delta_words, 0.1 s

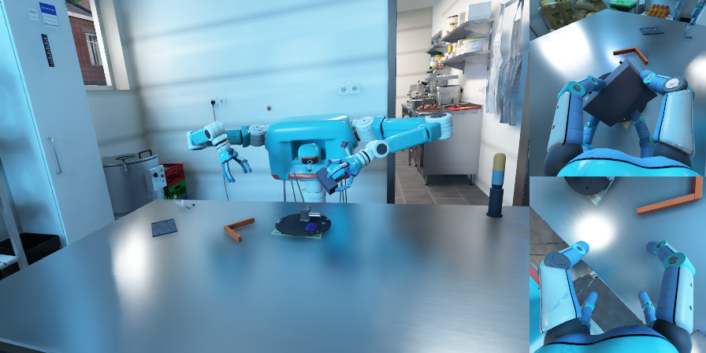R -139 309 1286, 39 91 -10, -83 40 39, 100, tips 0 -57 123, 56 0 123, 0 57 123, -57 0 123. L 214 313 1108, -89 41 -21, -44 -64 63, 80, tips 0 47 123, 30 0 122, 0 -46 123, -30 0 122. Base. Camera 483, -2 24 97, 100 9 0

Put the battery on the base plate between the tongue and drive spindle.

R right 16 up 3 near 8 tipnear 4 cw 1 tipright 15 open 2t500500500i500500500m500500500r499500500 L left 42 up 4 away 25 tipnear 7 cw 9 tipleft 6 close 15t500462488i456499470m500551478r544499471 B500500500
